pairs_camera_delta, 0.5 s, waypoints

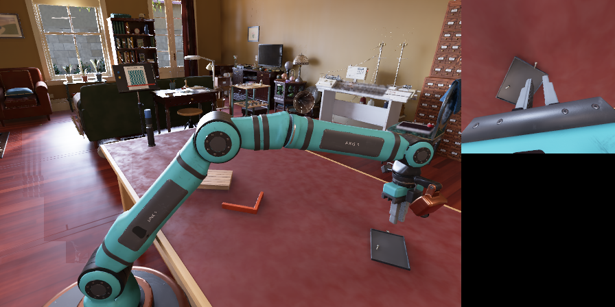R 519 202 840, 3 94 33, 94 -14 31, 20. Base. Camera 578, 0 -92 -38

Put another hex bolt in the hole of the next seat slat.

position x=-5 y=+11 z=+27 rotation rx=+3.7 ry=+30.5 rz=+13.2 | base forward=+0 left=+0 turn_left=+0.0
